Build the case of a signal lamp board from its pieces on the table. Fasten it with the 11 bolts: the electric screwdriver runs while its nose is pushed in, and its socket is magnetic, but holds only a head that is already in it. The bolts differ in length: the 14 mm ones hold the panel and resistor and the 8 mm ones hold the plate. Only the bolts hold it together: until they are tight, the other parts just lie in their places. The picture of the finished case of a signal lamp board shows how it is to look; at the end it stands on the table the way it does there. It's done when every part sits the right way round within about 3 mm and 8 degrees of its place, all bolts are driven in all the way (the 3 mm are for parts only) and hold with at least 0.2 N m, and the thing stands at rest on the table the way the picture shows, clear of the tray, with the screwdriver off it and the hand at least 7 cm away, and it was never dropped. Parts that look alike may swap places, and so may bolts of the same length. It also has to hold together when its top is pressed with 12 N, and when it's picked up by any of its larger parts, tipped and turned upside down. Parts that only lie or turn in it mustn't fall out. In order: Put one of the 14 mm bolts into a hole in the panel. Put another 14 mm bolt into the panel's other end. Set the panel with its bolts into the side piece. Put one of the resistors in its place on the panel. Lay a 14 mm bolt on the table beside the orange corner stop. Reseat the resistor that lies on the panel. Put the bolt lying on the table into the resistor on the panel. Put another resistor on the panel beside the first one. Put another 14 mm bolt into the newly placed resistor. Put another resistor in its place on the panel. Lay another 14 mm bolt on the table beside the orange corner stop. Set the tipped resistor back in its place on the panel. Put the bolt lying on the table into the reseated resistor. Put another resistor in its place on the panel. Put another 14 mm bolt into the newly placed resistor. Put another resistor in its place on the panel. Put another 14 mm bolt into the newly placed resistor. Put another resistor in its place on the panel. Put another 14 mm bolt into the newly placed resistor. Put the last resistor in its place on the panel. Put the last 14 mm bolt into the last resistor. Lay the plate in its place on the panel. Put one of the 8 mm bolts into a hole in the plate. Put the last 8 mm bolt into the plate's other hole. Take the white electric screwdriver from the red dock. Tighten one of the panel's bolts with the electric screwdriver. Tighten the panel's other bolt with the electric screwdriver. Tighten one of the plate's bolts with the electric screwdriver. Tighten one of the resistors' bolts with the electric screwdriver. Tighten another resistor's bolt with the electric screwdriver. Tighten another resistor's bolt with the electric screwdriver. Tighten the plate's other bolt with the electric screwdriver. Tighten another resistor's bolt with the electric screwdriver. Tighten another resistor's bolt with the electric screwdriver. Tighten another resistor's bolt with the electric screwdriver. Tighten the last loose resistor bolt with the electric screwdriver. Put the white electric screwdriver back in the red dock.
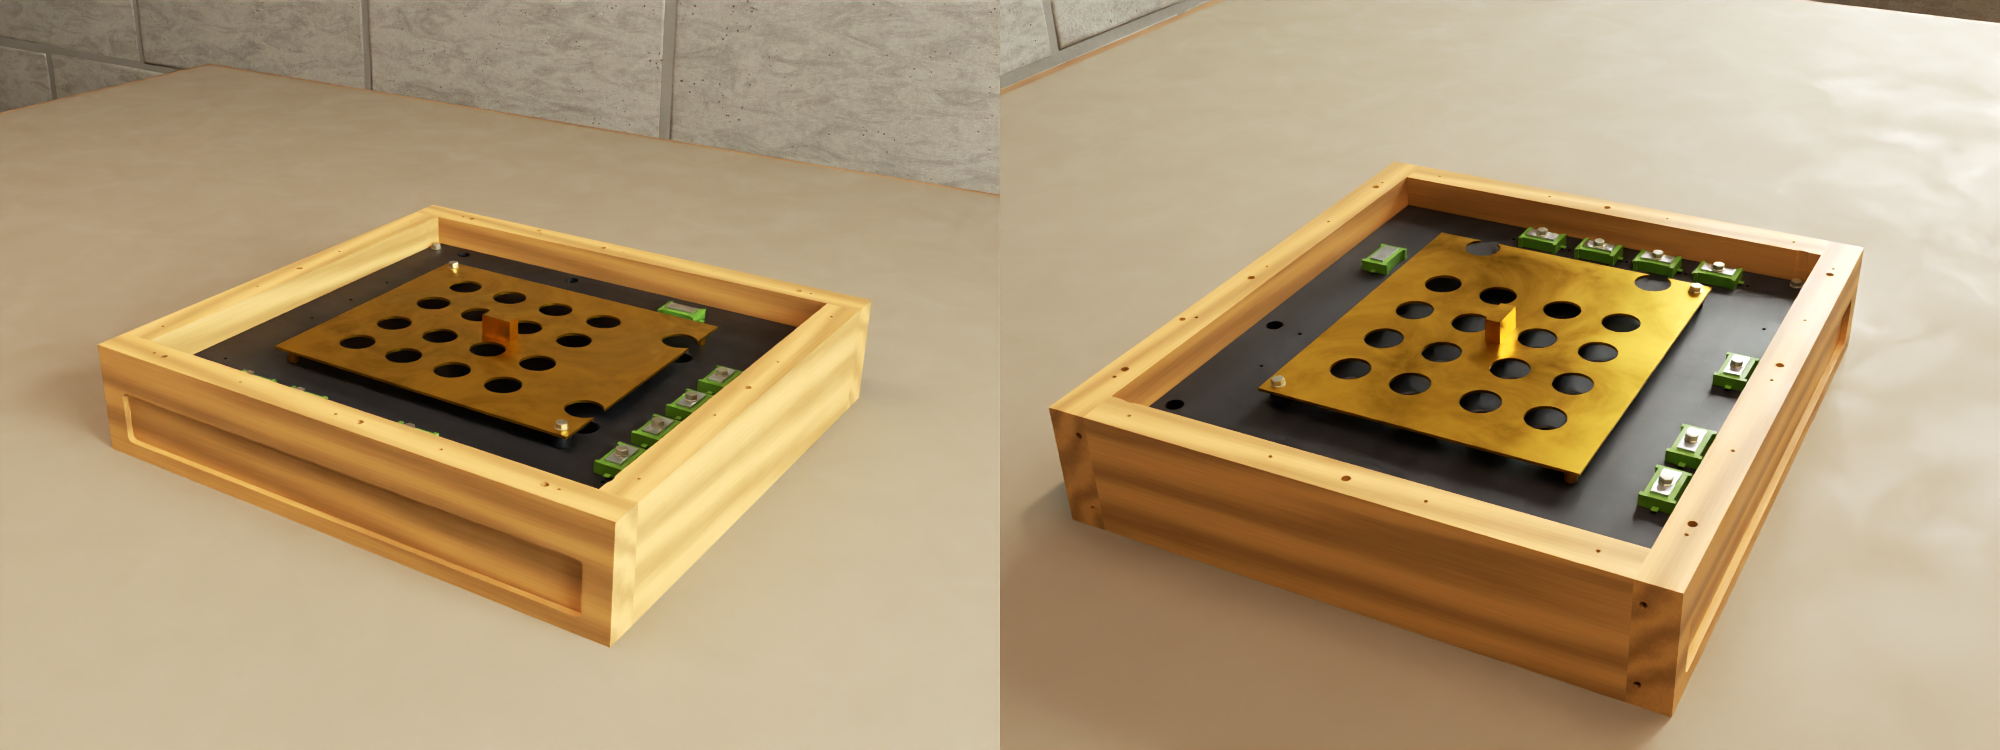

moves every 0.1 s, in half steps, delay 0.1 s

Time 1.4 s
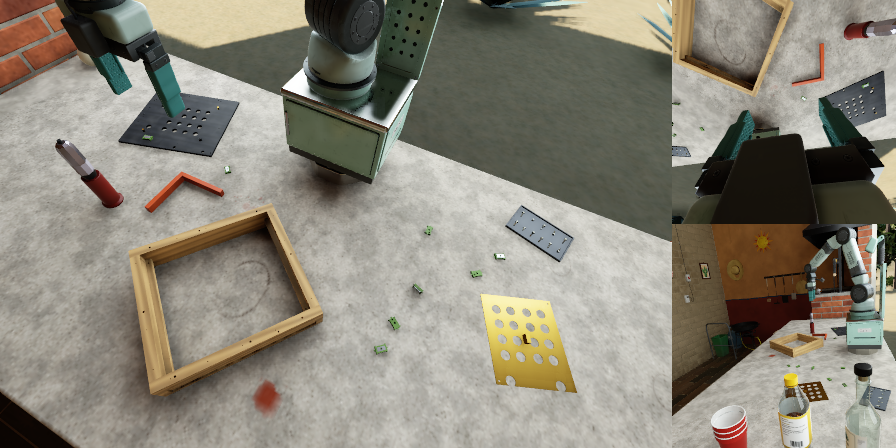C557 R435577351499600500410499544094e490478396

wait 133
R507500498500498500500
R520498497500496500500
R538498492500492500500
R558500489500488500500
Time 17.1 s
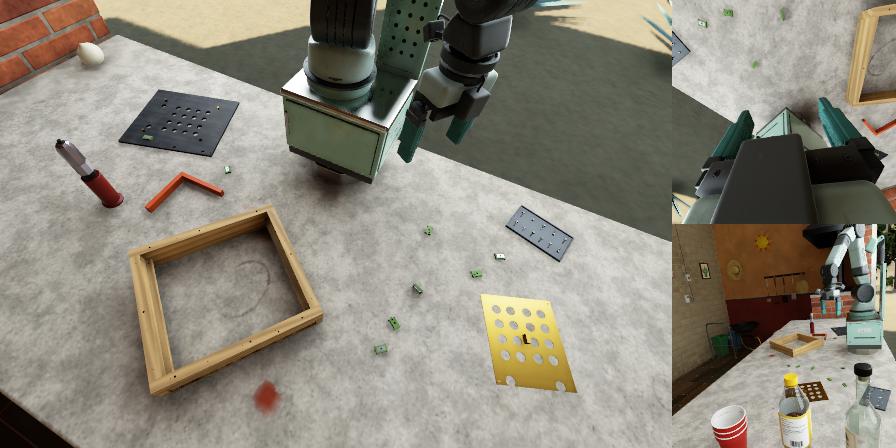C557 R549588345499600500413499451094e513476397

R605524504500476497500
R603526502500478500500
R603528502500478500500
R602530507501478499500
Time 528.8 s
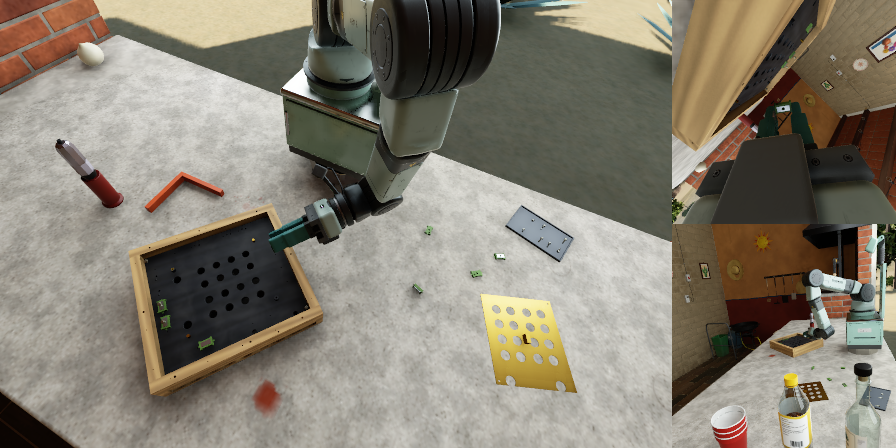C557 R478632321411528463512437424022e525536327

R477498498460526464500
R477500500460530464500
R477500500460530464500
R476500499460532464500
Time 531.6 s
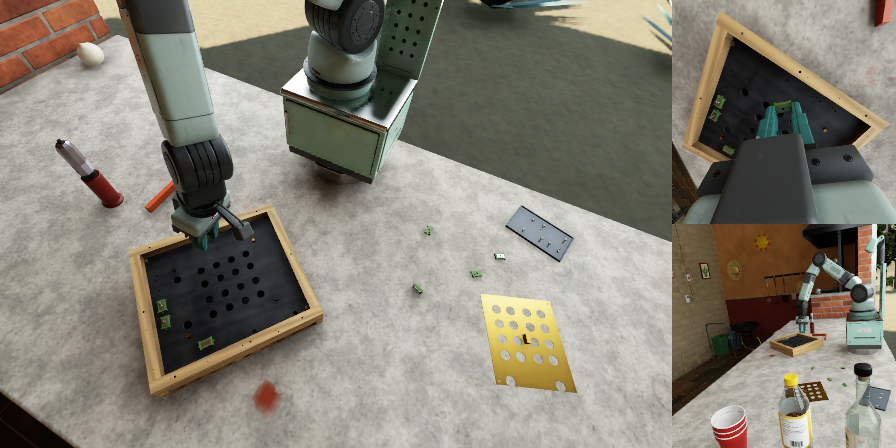C557 R444637324477597501542509590022e456509365

R479512507493558482500
R479516507494556483500
R482518505495548485500
R487518504497536489500
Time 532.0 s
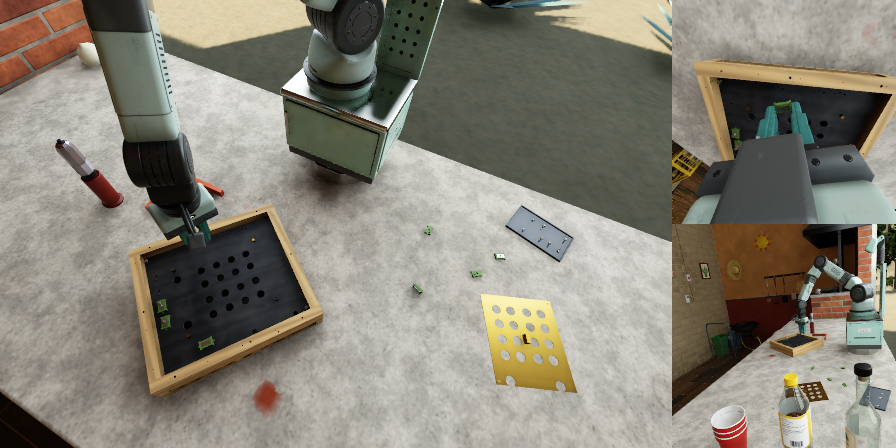C557 R439640326492600501578506562022e448514370

R492514503498524493500
R496510501500512497500e487512504
R497504500500504500500
hold
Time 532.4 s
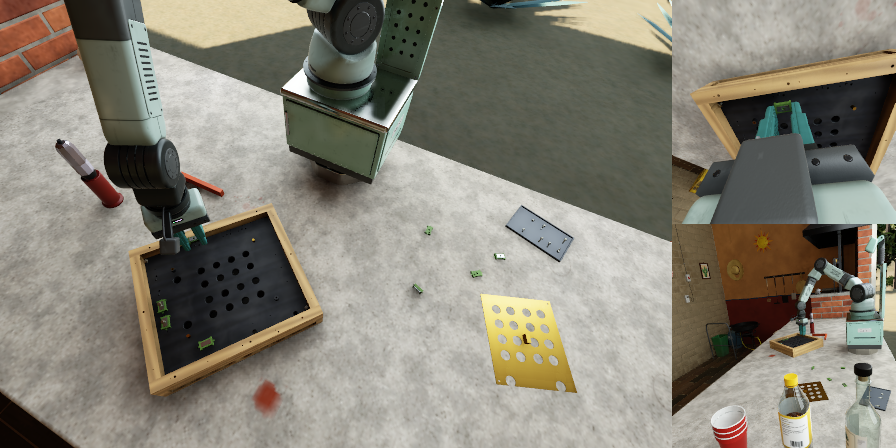C557 R437643326498600501589501545022e443518372

hold
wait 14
R500502500
R500506503501500499500
R500510503e504502490
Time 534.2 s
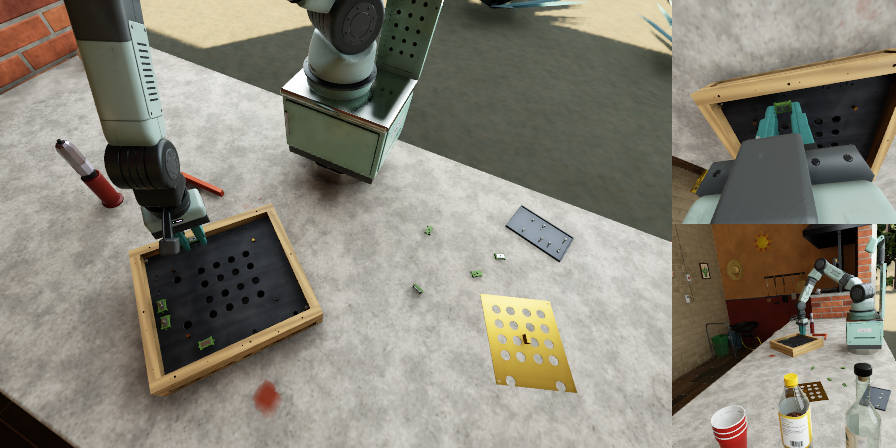C557 R437643326498600501589501545022e443518372

R500512503
R499510501
R500510503
R500510503
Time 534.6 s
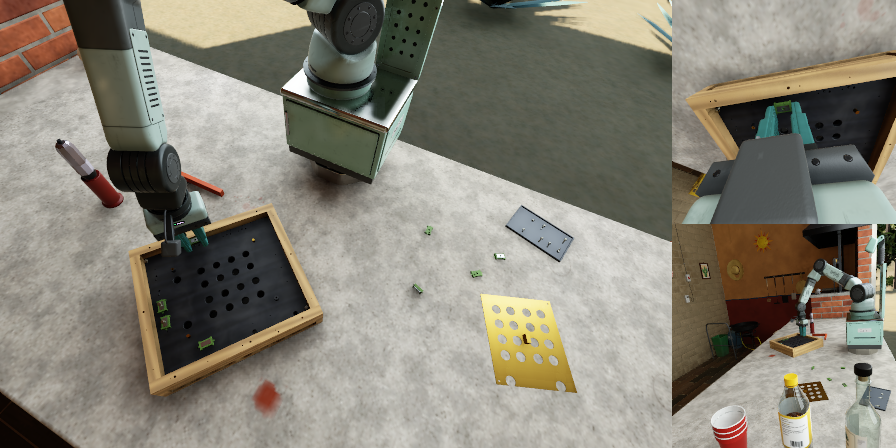C557 R437645327499600502589500545022e443519370

R501510501
R500508500
R500508500
R500508500e503504491
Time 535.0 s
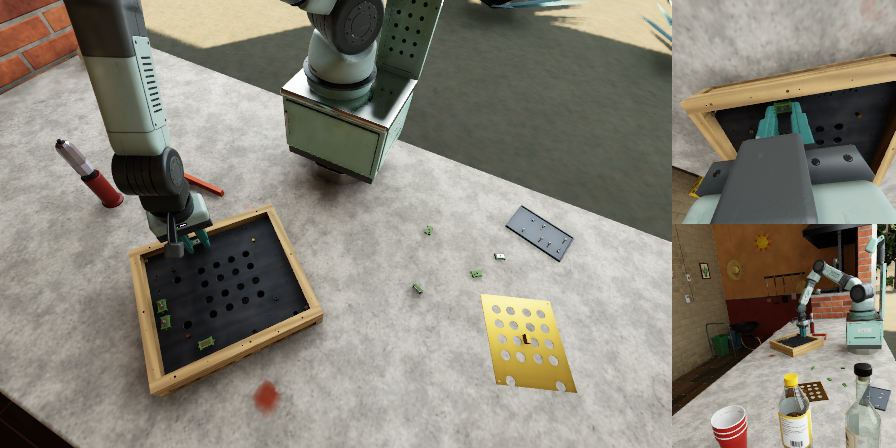C557 R437648327499600502589500545022e443520369

R500508500
R499506501e508500489
R500504500
R500504500
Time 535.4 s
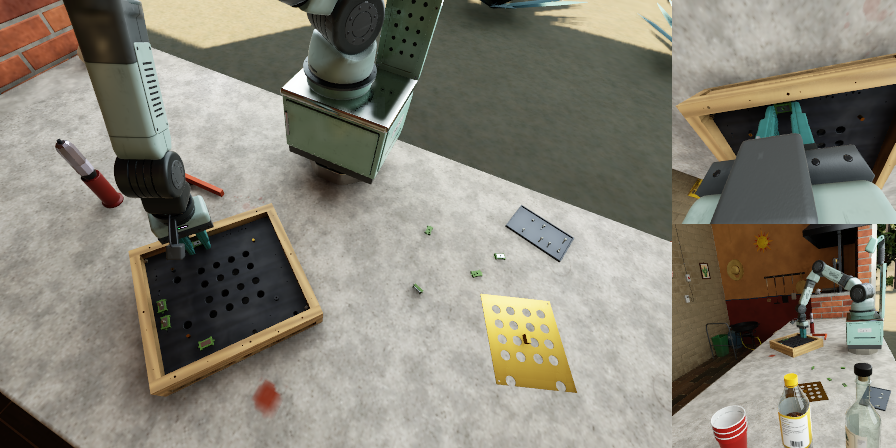C557 R437649327499600502589500545022e444521367

Re504502493
R500504500
R500504500
R500504500
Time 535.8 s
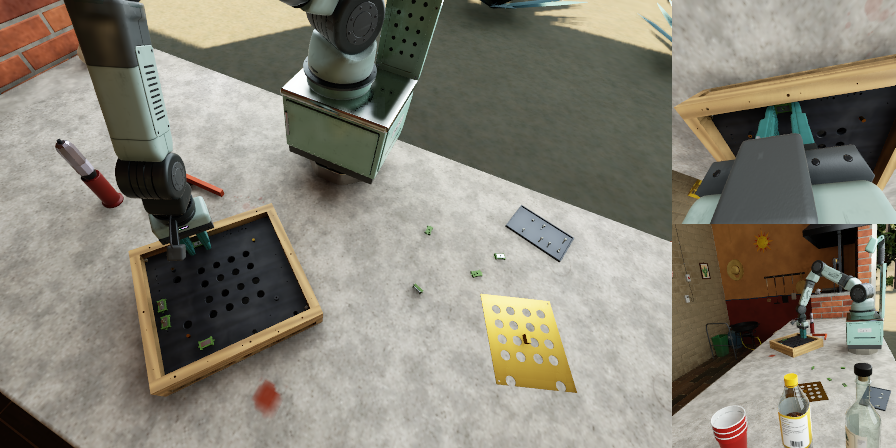C557 R437650327499600502589500545022e445521366

R500500500
hold
hold
hold
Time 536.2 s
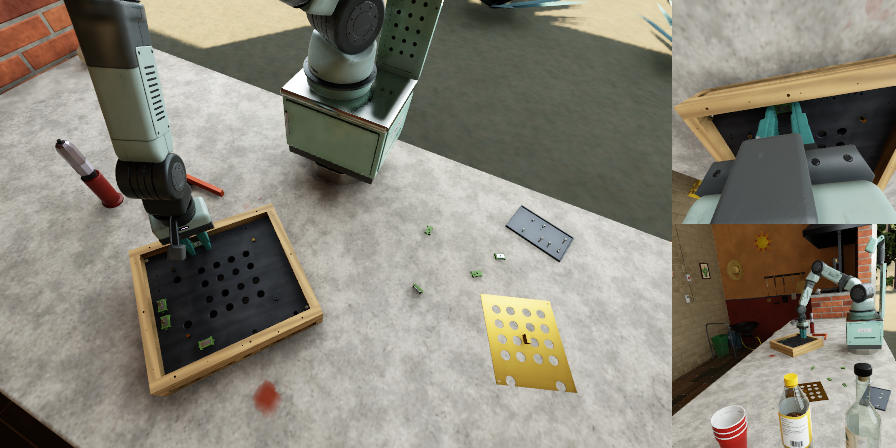C557 R437650327499600502589500545022e445521366

hold
hold
hold
hold
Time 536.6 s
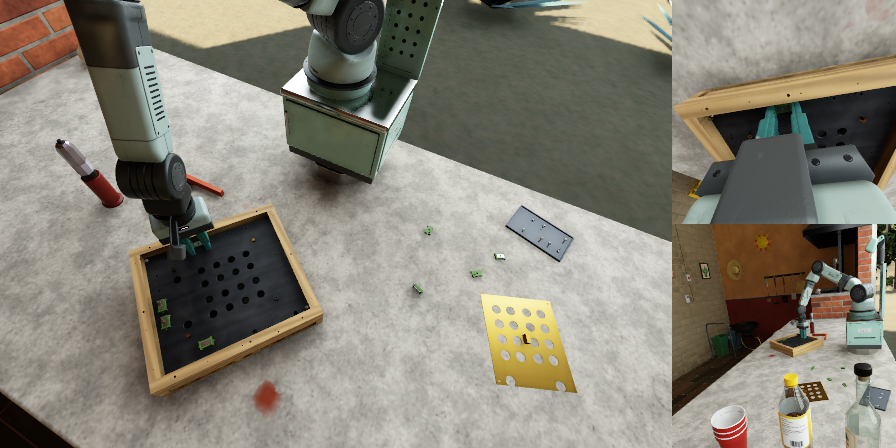C557 R437650327499600502589500545022e445521366

R500502500
hold
hold
hold
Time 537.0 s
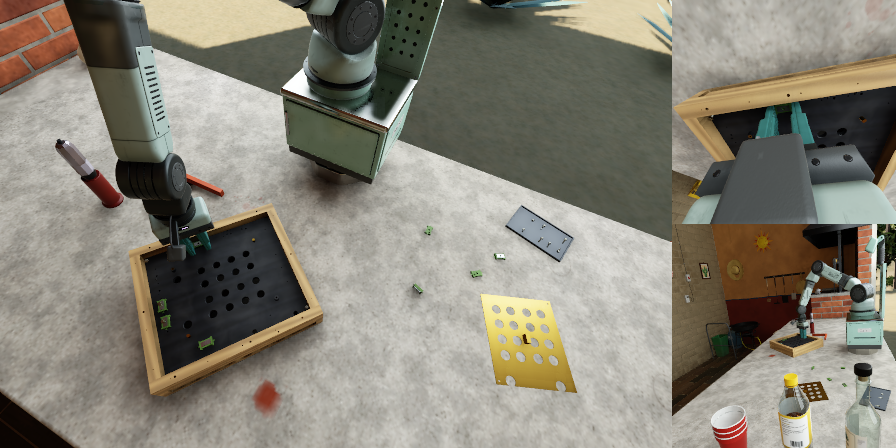C557 R437650327499600502589500545022e445521366

hold
hold
hold
hold
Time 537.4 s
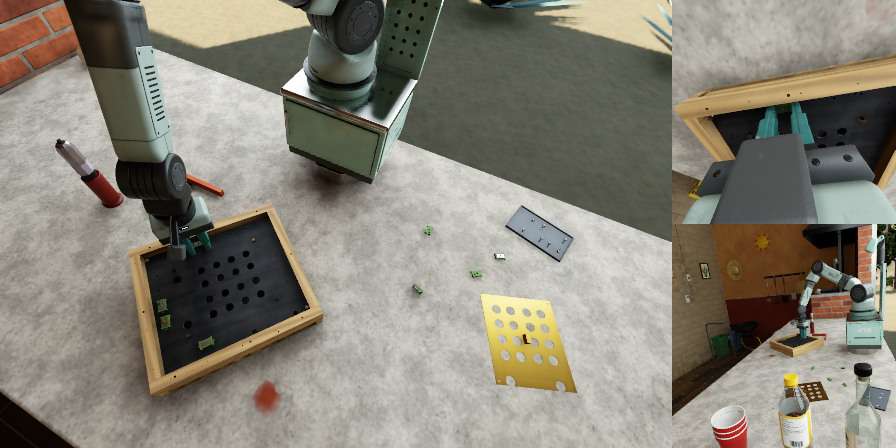C557 R437650327499600502589500545022e445521366

hold
hold
hold
hold
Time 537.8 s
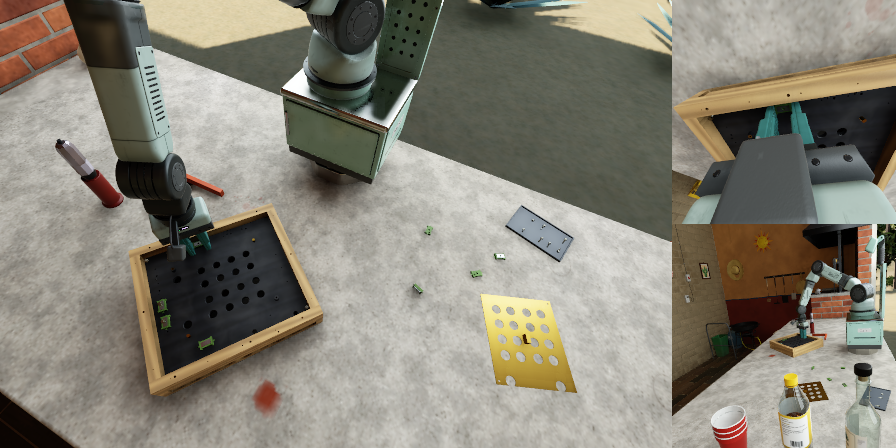C557 R437650327499600502589500545022e445521366

hold
hold
hold
hold
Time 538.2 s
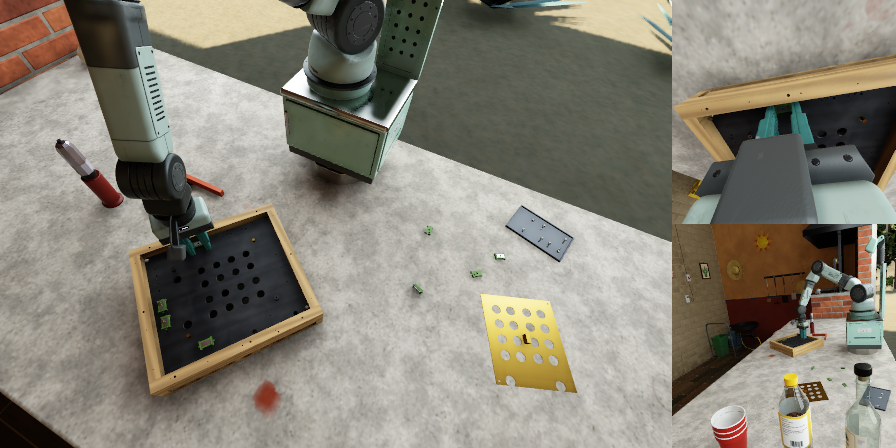C557 R437650327499600502589500545022e445521366

hold
hold
hold
hold
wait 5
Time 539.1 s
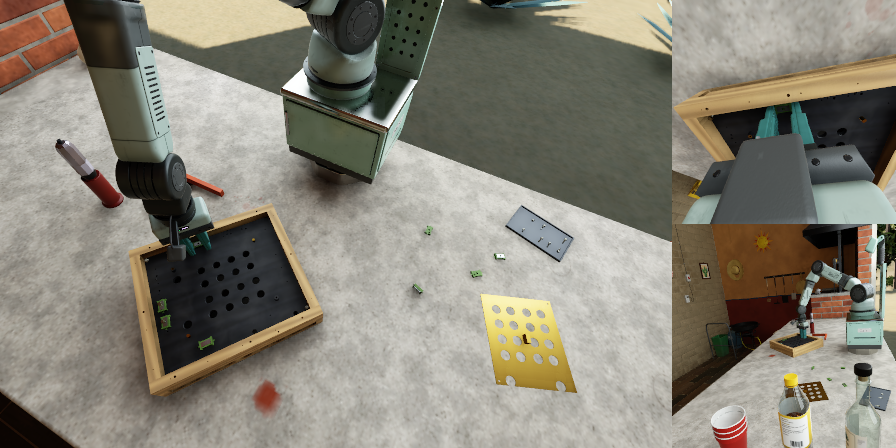C557 R437650327499600502589500545022e445521366

hold
hold
hold
hold
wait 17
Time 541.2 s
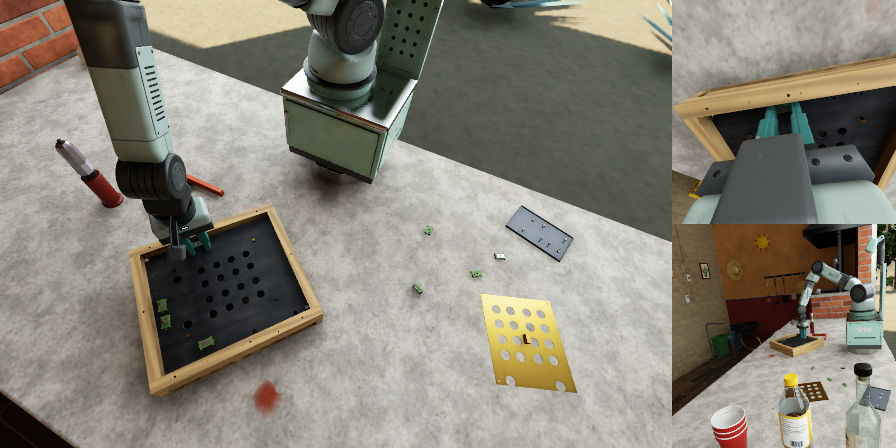C557 R437650327499600502589500545022e445521366

hold
hold
hold
hold
hold
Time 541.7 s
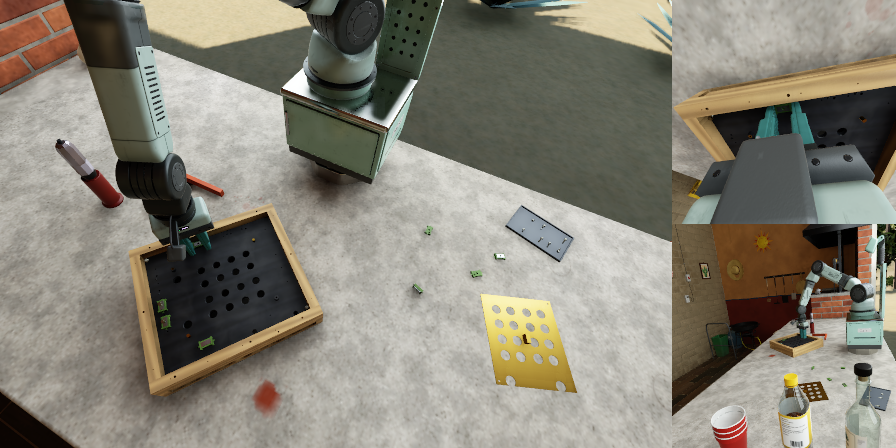C557 R437650327499600502589500545022e445521366

hold
hold
hold
hold
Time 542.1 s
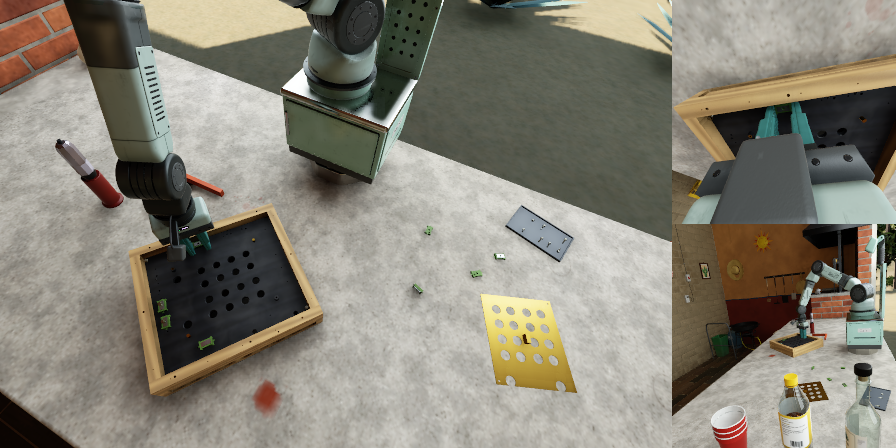C557 R437650327499600502589500545022e445521366

hold
hold
hold
hold
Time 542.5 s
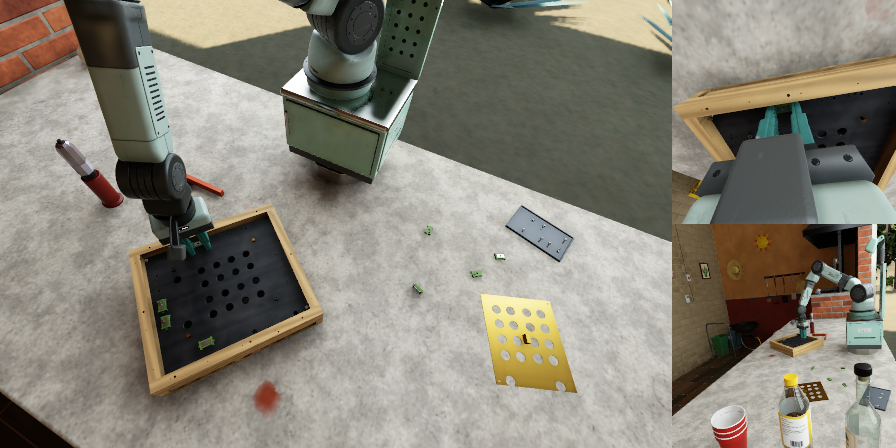C557 R437650327499600502589500545022e445521366

hold
hold
hold
hold
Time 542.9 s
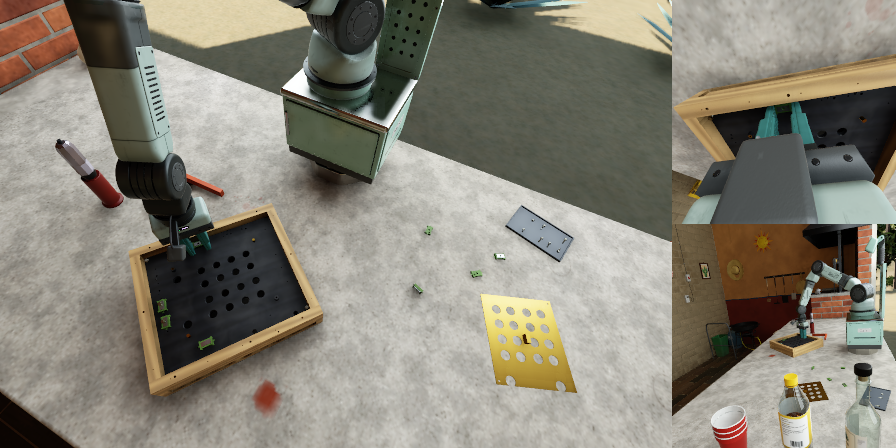C557 R437650327499600502589500545022e445521366

hold
hold
hold
hold
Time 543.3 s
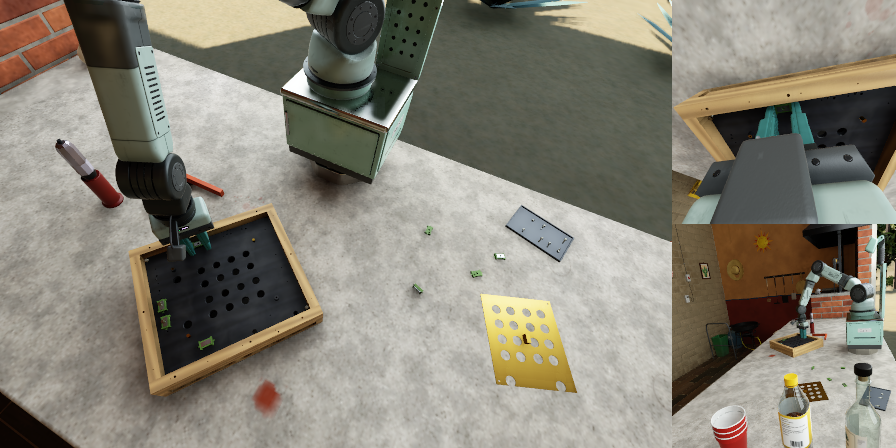C557 R437650327499600502589500545022e445521366

hold
hold
hold
hold
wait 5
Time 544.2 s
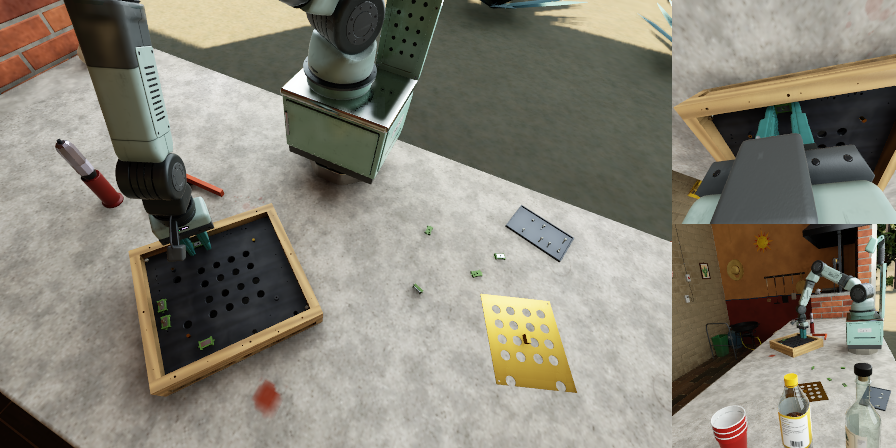C557 R437650327499600502589500545022e445521366

hold
hold
hold
hold
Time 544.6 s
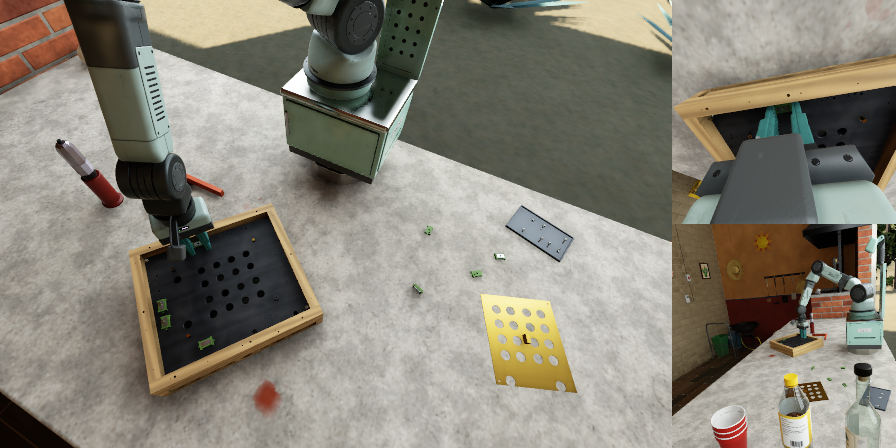C557 R437650327499600502589500545022e445521366

hold
R500500500
hold
R500500500500500500515
R500500500500500500503
R500498500
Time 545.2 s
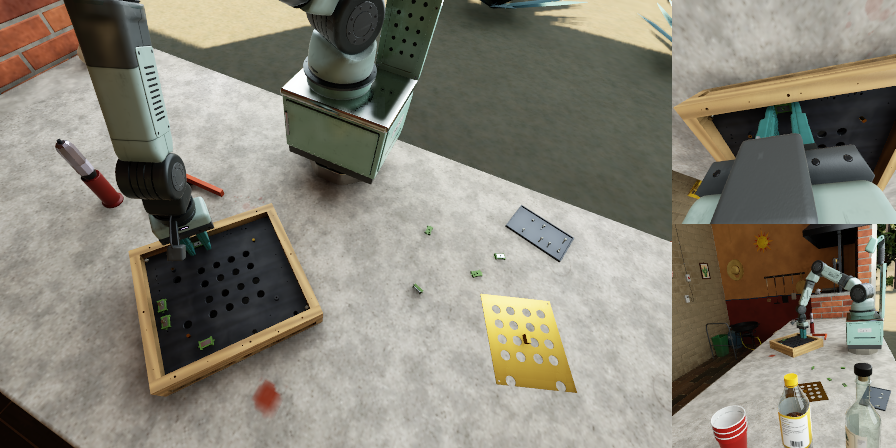C557 R437650327499600502589500545022e445521366

R500490500
R504478499500498500500
R515464493500490500500
R532456487500476497500
